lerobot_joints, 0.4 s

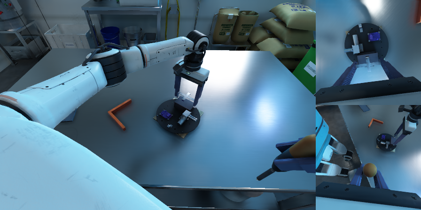R joints 105 58 -97 117 -64 66 146, 399 -116 1009, 0 50 -87, 100 0 0, 34. L joints 76 20 -74 51 -107 90 -157, 613 194 844, 1 0 -100, 11 99 0, 88. Torso joints 354. Base. Head 33 48. Camera 137 43 1322, 57 37 -74, 54 -84 0
{"right_j1.pos": 104.6, "right_j2.pos": 57.6, "right_j3.pos": -96.7, "right_j4.pos": 116.9, "right_j5.pos": -64.2, "right_j6.pos": 66.1, "right_j7.pos": 145.6, "right_grip.pos": 26, "left_j1.pos": 75.6, "left_j2.pos": 19.6, "left_j3.pos": -73.8, "left_j4.pos": 51.1, "left_j5.pos": -107.4, "left_j6.pos": 89.7, "left_j7.pos": -156.6, "left_grip.pos": 69, "t1.pos": 353.6, "forward.pos": 0.0, "left.pos": 0.0, "turn_left.pos": 0.0, "pan.pos": 32.7, "tilt.pos": 47.5}

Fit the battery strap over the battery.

{"right_j1.pos": 104.7, "right_j2.pos": 57.6, "right_j3.pos": -96.6, "right_j4.pos": 116.9, "right_j5.pos": -64.1, "right_j6.pos": 66.2, "right_j7.pos": 145.7, "right_grip.pos": 0, "left_j1.pos": 74.3, "left_j2.pos": 19.6, "left_j3.pos": -74.2, "left_j4.pos": 51.1, "left_j5.pos": -107.8, "left_j6.pos": 88.4, "left_j7.pos": -156.5, "left_grip.pos": 61, "t1.pos": 353.7, "forward.pos": 0.0, "left.pos": 0.1, "turn_left.pos": 0.0, "pan.pos": 32.6, "tilt.pos": 47.5}
